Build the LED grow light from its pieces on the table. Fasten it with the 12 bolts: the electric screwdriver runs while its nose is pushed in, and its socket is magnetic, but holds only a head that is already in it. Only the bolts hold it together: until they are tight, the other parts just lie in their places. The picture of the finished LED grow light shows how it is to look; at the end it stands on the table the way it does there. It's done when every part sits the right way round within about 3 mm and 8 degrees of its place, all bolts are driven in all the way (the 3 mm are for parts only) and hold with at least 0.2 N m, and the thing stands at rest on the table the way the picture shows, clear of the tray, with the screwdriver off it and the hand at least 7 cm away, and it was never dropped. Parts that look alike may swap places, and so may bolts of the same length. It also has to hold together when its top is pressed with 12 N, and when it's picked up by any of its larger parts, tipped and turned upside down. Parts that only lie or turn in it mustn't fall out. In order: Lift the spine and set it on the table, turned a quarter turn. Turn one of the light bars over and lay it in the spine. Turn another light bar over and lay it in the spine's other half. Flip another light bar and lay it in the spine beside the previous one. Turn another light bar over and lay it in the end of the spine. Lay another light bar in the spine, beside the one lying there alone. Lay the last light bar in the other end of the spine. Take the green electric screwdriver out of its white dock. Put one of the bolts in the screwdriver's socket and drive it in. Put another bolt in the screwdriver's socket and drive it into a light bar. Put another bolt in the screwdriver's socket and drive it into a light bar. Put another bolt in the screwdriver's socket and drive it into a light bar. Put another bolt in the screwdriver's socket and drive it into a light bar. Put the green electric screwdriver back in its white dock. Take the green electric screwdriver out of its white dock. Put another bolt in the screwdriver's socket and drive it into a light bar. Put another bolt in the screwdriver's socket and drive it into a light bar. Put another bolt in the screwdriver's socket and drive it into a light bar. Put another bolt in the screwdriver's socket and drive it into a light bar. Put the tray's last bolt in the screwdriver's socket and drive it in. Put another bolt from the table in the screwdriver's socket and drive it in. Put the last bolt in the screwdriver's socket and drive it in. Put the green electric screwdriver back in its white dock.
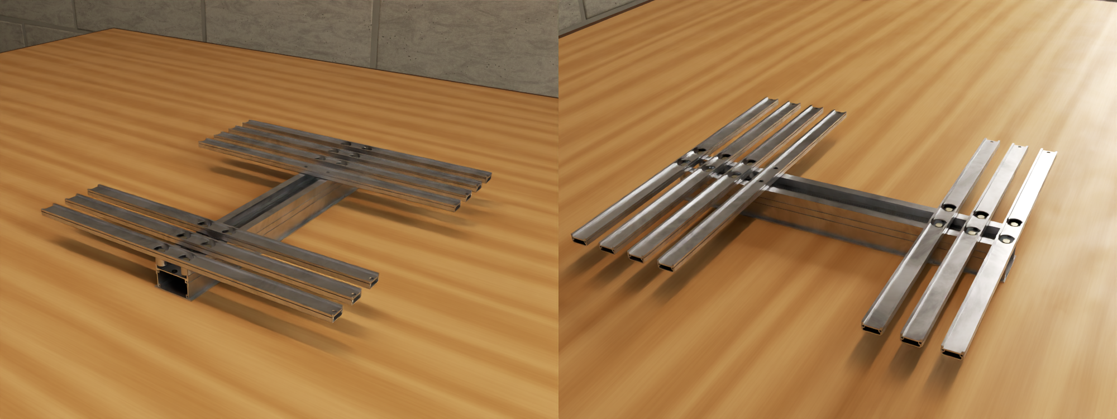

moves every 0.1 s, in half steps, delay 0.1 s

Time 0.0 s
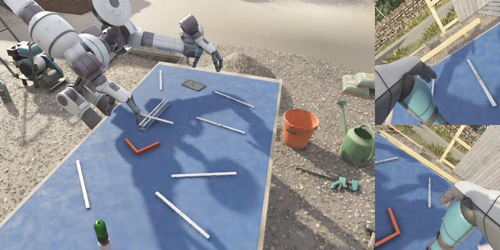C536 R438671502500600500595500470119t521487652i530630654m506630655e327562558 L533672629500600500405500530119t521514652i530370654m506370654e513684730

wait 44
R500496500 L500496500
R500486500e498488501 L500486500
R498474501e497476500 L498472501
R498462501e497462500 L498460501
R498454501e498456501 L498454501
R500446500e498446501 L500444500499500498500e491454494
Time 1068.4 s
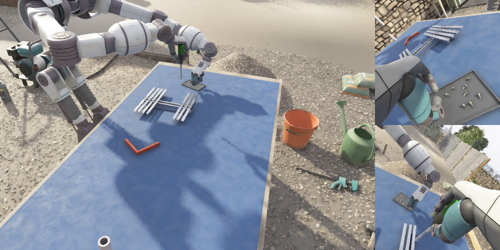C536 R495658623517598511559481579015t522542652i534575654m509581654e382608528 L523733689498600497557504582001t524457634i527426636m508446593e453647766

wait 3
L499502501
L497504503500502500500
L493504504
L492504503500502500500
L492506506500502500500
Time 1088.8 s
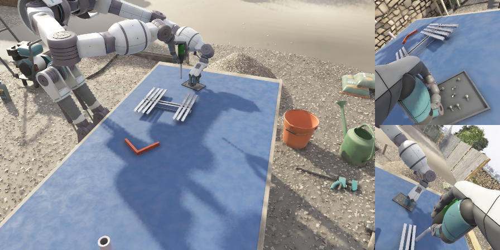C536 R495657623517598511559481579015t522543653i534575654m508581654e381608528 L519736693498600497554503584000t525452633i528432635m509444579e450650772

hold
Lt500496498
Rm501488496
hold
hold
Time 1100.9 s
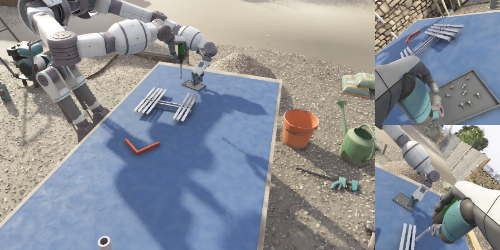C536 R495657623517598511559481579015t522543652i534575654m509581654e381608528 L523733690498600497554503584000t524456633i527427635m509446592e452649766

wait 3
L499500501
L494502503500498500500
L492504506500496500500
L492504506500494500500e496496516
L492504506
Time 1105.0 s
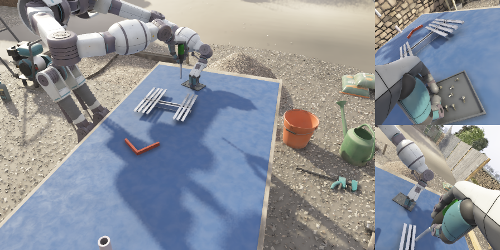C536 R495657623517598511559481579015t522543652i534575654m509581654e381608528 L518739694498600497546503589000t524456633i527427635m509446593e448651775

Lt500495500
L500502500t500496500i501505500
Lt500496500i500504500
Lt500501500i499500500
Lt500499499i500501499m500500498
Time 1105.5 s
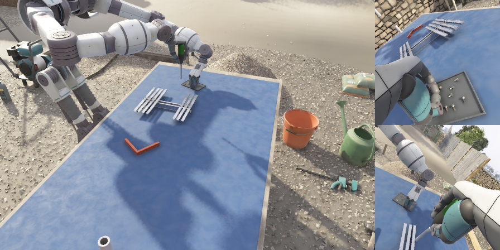C536 R495657623517598511559481579015t522543652i534575654m509581654e381608528 L518739694498600497546503589000t524451633i528433635m509446592e447651775

Li500501499m500500496
hold
Li500501500m500500496
hold
hold
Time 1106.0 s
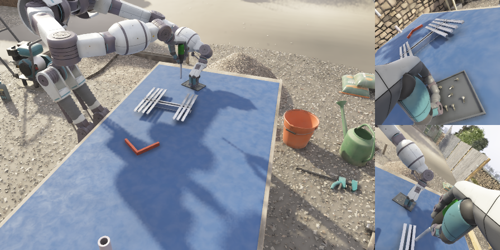C536 R495657623517598511559481579015t522543652i534575654m509581654e381608528 L518739694498600497546503589000t524450633i528434634m509445587e447651775

Lm500500499
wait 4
Li500499500m500500501
Lt500503501i499496501m500500503
Lt500505501i499493501
Lt500506501m500500503
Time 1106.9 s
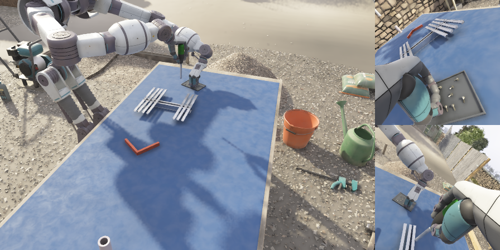C536 R495657623517598511559481579015t522543652i534575654m509581654e381608528 L518739694498600497546503589000t524453633i527430635m509445589e447651775

Lt500505500i499495501m500500503
Lt500504500i499496501
Lm500500502
Lt500501500
Lt500499500
hold
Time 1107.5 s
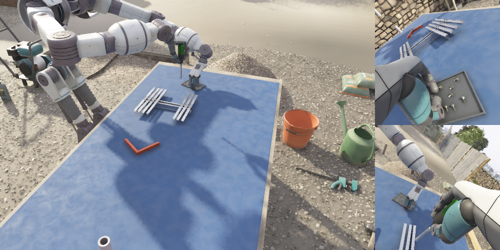C536 R495657623517598511559481579015t522543652i534575654m509581654e381608528 L518739694498600497546503589000t524457633i527427635m509446592e447651775

Li500499501
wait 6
Li499500501
L500498500
L500496500
L500492500
L504488498
L506484497i500500499
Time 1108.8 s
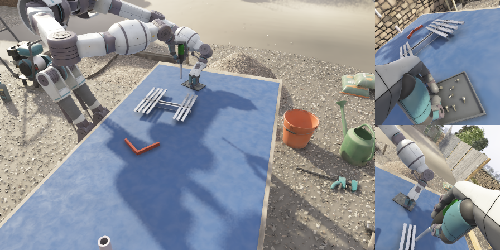C536 R495657623517598511559481579015t522543652i534575654m509581654e381608528 L519737694498600497546503589000t524457633i527427636m509446592e448651775

L511482494
L514482491
L518484490
L518488493
L513492495
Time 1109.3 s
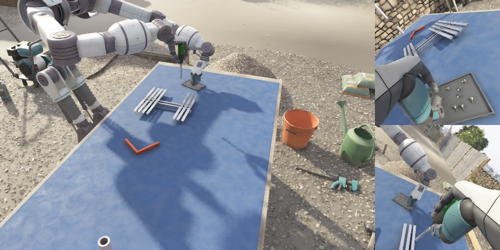C536 R495657623517598511559481579015t522543652i534575654m509581654e381608528 L523734692498600497546503589000t524457633i527427635m509446592e450649772

L508494497
hold
hold
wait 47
Rt500521493
hold
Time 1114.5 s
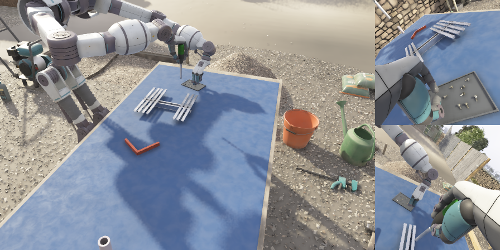C536 R495657623517598511559481579015t522543652i534575654m509581654e381608528 L523733692498600497546503589000t524457633i527427635m509446592e450649771

hold
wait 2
Rt501520493
L497502500500496500500
L493506502500492500500
L492508503500490500500
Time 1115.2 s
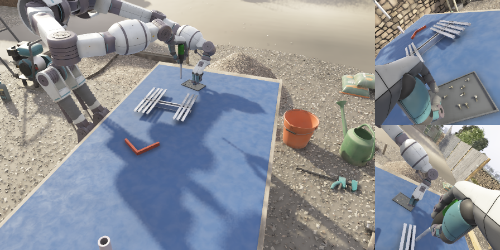C536 R495657623517598511559481579015t522542652i534574654m509581654e381608528 L523733692498600497544503590000t524457633i527427635m509446592e449649772

L490508504500490500500
L493506504499490499500
L492508506497490500500
L492508503499490501500
L489508503500490500500
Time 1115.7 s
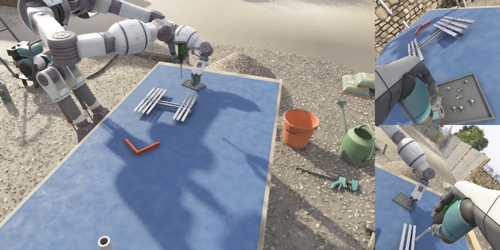C536 R495657623517598511559481579015t522542652i534574654m509581654e381608528 L521736693498600497536504593000t524457633i527427635m509446592e447651777

L493508502500492500500
L494510503
L499510501
L500508500
Le501496501
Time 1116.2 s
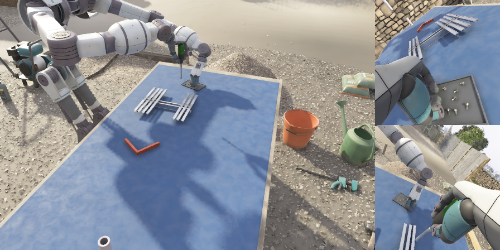C536 R495657623517598511559481579015t522542652i534574654m509581654e381608528 L520738693498600497532504595000t524457633i527427635m509446592e446652778

L500504500
Rt502520493
L500504500
hold
L499504499
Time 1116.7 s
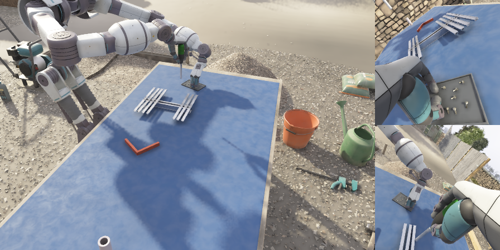C536 R495657623517598511559481579015t522542652i534574654m509581654e381608528 L520739693498600497532504595000t524457633i527427635m509446592e446652778

L500504500
hold
L500500500i500500501
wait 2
L499500501
hold
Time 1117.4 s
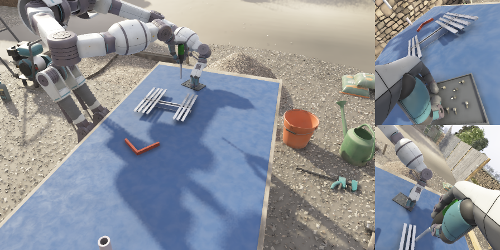C536 R495657623517598511559481579015t522542652i534574654m509581654e381608528 L520739693498600497532504595000t524456633i527427635m509446592e446652778

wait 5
L500502500
L500504500t500499500i500501500
Lt500496500i500505500
hold
Lt500496500i501504500
Lt500497500i500504500
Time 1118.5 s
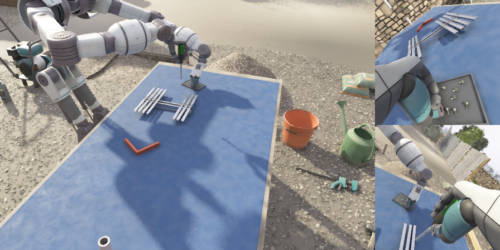C536 R495657623517598511559481579015t522542652i534574654m509581654e381608528 L520739693498600497532504595000t524452633i528432635m509446592e446652778

Lt500497501i500503501
Lt500501500i500499500
Lt500499499i500501499m500500499
Lt500498499m500500497
Li500502500m500501496
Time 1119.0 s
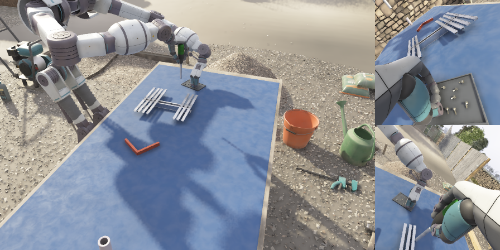C536 R495657623517598511559481579015t522542652i534574654m509581654e382608528 L520739693498600497532504595000t524451633i528434634m509445591e446652778

Lm500500496
Lm500500497
hold
Lm500500499
hold
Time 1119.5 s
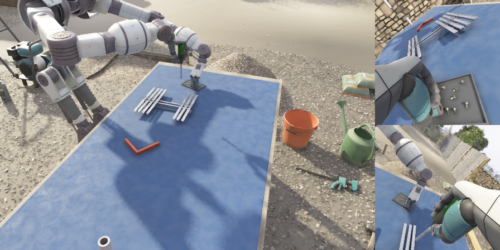C536 R495657623517598511559481579015t522542652i534574654m509581654e381608528 L520739693498600497532504595000t524451633i528434635m509446587e446652778

hold
hold
hold
Lt501496499i501504499m500500499
Lt501495498i501505498m500500496
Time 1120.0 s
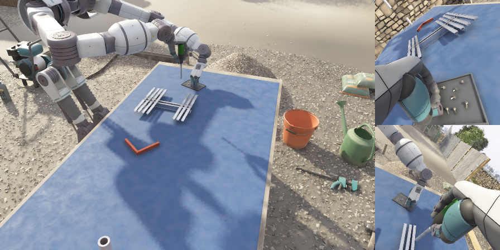C536 R495657623517598511559481579015t522542652i534574654m509581654e381608528 L520739693498600497532504595000t524451633i528434635m509446586e446652778

hold
L500500500m500500496
L500498500m500500497
L500496500m500499497
L500492500t501495498
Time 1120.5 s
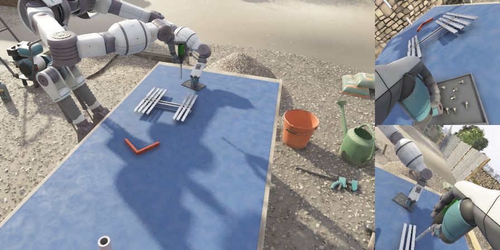C536 R495657623517598511559481579015t522542652i534574654m509581654e382608528 L520739693498600497532504595000t524450633i528436634m509445581e446652778

L500490500
L500488500i501504498
L499488501m500500499
L499490501500498500500
L500496500i500504498
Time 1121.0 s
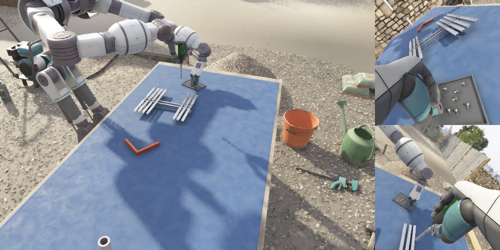C536 R495657623517598511559481579015t522542652i534574654m509581654e381608528 L520736693498600497532504595000t525449633i529436634m509445579e446651779

hold
hold
hold
Rm500488495
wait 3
Lt500498498i500502499m500500503
Lt500503499i499496500m500502508
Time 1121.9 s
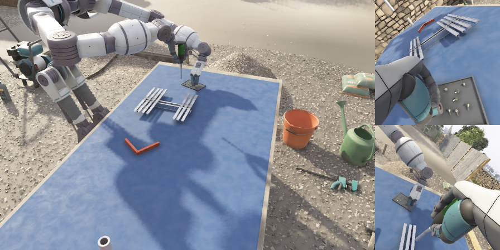C536 R495657623517598511559481579015t522542652i534574654m509581654e381608528 L520736693498600497531504595000t524449633i528436634m509445579e446651779

Lt500506500i499492501m500501509
Lt500506500i499492501m499500508
Lt500504501m500500503
Lm500500503
Lm500500503
Lm500500503
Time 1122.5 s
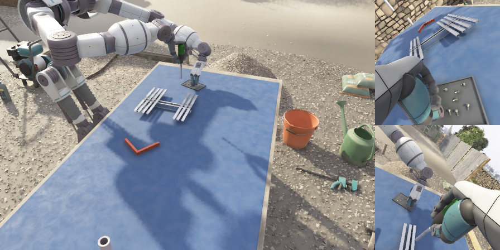C536 R495657623517598511559481579015t522542652i534574654m509581654e381608528 L520736693498600497531504595000t524456633i527427635m509446590e446651779

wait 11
L500498500
L500496500
L500494500
L500492500
L503490500
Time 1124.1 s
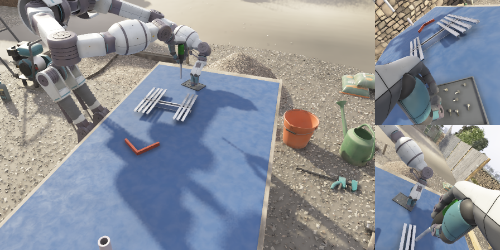C536 R495657623517598511559481579015t522542652i534574654m509581654e381608528 L520735693498600497531504595000t524456633i527427635m509446592e446650780

L506488500
L511490497
L514494494
L518498493
L518498493
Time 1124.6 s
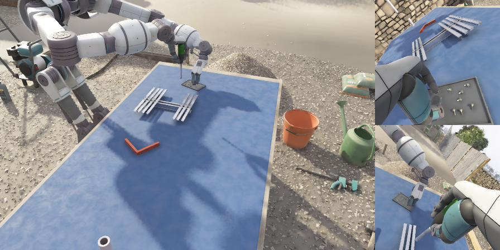C536 R495657623517598511559481579015t522542652i534574654m509581654e382608528 L522734692498600497531504595000t524456633i527427635m509446592e447650777

Rt502521492 L515498495
L510498498
L504500498
hold
Rm500487495
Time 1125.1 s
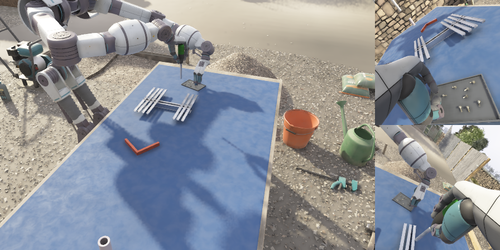C536 R495657623517598511559481579015t522542652i534574654m509581654e382608528 L525733691498600497531504595000t524456633i527427635m509446592e448650775

hold
hold
hold
hold
hold
hold
hold
hold
Rt502521492
hold
hold
Rt502522492
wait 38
Rt503522492
hold
hold
Rt502522492
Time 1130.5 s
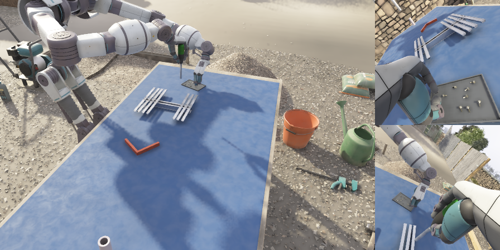C536 R495657623517598511559481579015t523542652i534574654m509581654e381608528 L525733692498600497531504595000t524456633i527427635m509446592e448650775

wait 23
Rt501522492
hold
hold
hold
hold
L501500499500504500500
Rm499487495 L500500497500510500500
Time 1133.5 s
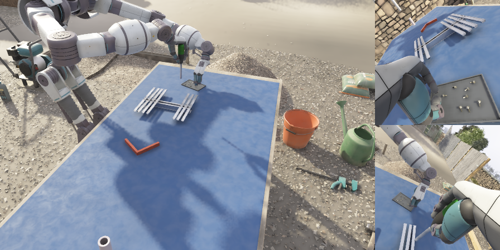C536 R495657623517598511559481579015t522542652i534574654m509581654e382608528 L525733691498600497533504594000t524456633i527427635m509446592e448650774

L500498492499520499500
L501498490500530500500
L501498487500538500500e526490441
L500500486501542499500
L501500487501536499500
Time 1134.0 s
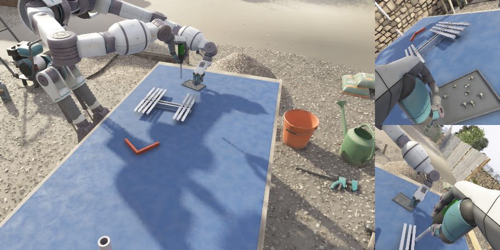C536 R495657623517598511559481579015t522543652i534574654m508581654e382608528 L525733689499600496559504581000t524456633i527427635m509446592e453649764

L501500490501528501500
L500500497501516501500
hold
hold
hold
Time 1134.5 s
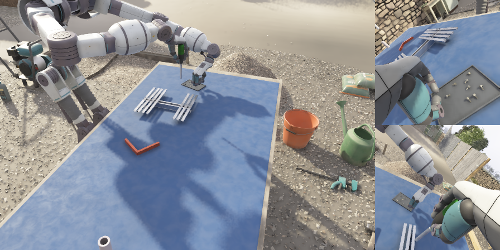C536 R495657623517598511559481579015t522543652i534574654m508581654e382608528 L525733688498600497566504575000t524456633i527427635m509446592e455649757

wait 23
Rt501521492
hold
hold
Rt501522492
hold
hold
hold
hold
hold
hold
hold
hold
hold
hold
hold
hold
hold
hold
Rt500521492
hold
hold
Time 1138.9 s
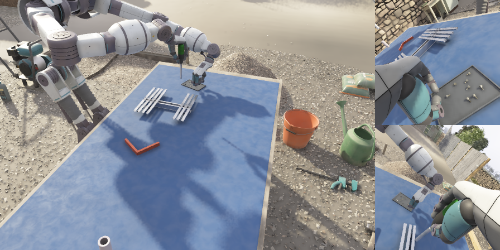C536 R495657623517598511559481579015t522543652i534574654m508581654e381608528 L525733688498600497566504575000t524456633i527427635m509446592e455649757

Rt501522492
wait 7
L497502503
L496504504
L492506506
L492504506
L490506507
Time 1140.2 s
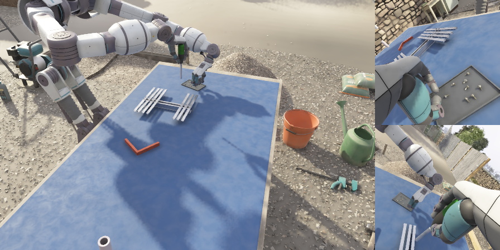C536 R495657623517598511559481579015t522543652i534574654m508581654e381608528 L524734689498600497566504575000t524456633i527427635m509446592e454649759

L492506509
L492508509
L492506506
L492508506
L493508504
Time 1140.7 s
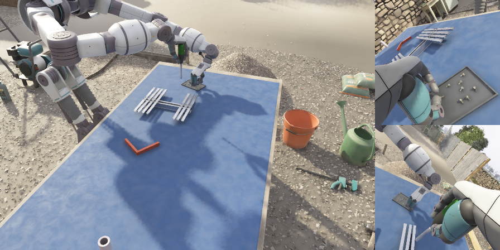C536 R495657623517598511559481579015t522543652i534574654m508581654e381608528 L522736691498600497566504575000t524456633i527427635m509446592e453650761

L494508506503500500500
L497508503
L499508501
L499508501
L499506501
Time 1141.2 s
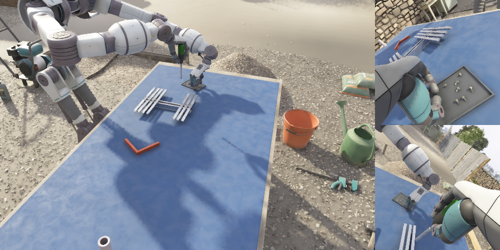C536 R495657623517598511559481579015t522543652i534574654m508581654e381608528 L521738691498600498566503575000t524456633i527427635m509446592e453651762

L500504500
hold
L500502500
L500504500
hold
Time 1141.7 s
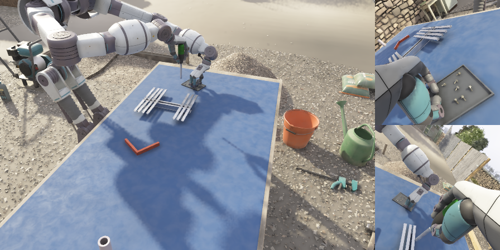C536 R495657623517598511559481579015t522543652i534574654m508581654e381608528 L521739691498600498566503575000t524456633i527427635m509446592e452652761

L499504499
L500500500
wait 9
L499502499
Lt500497500i500502500
Lt500495500i500504501
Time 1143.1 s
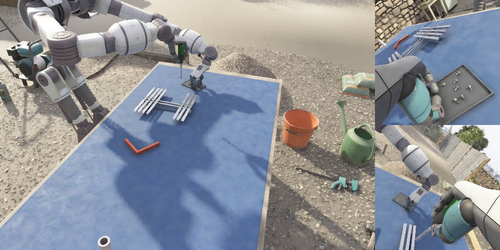C536 R495657623517598511559481579015t522543652i534574654m508581654e382608528 L521739691498600498566503575000t524455633i527429635m509446592e452652761

Li500504501
Lt500496500i501504500
Lt500501500i500501500
Lt500499499i500502499m500500499
L500502503m500500497
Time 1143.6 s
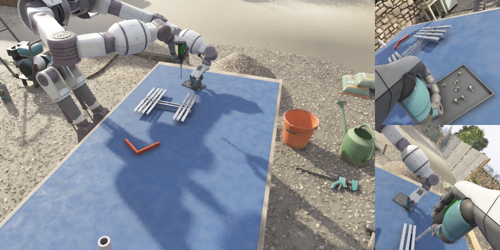C536 R495657623517598511559481579015t522543652i534574654m508581654e381608528 L521739691498600498566503575000t524451633i528433635m509446592e452652761

Lm500500496
Lm500500496
Lm500500497
hold
hold
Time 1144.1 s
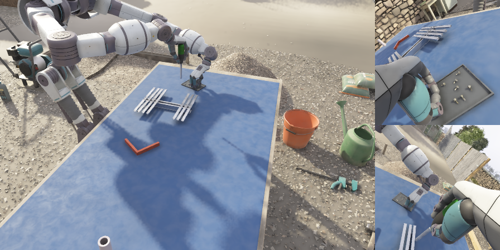C536 R495657623517598511559481579015t522543652i534574654m508581654e381608528 L521739691498600498566503575000t524451633i528433635m509446587e452652761

Lm500500499
hold
Ri498490497 Lt500498499
Lt501496498i501503498m500499498
Lt501495498i501504498m500500496
